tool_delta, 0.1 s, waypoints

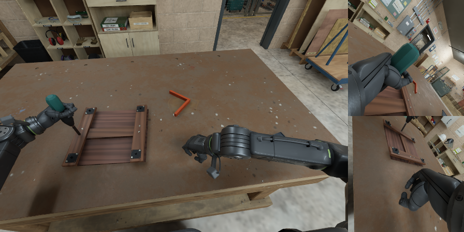R 67 505 250, 1 100 -1, -76 1 64, 4, tips 15 27 90, 15 51 91, 6 36 62, -8 34 56, -18 32 50. L -347 400 385, 99 2 13, 13 3 -99, 0, tips 12 -37 97, 18 -23 95, 6 -33 65, -8 -32 64, -19 -31 62. Base. Camera 587, 0 76 66, 100 0 0

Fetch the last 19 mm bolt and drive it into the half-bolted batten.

R500500500500500500499t500500500m500500500r500500500l500500500 L496500498499503500500t511482492i504518483m500499494r500498491l501498488 B500501500
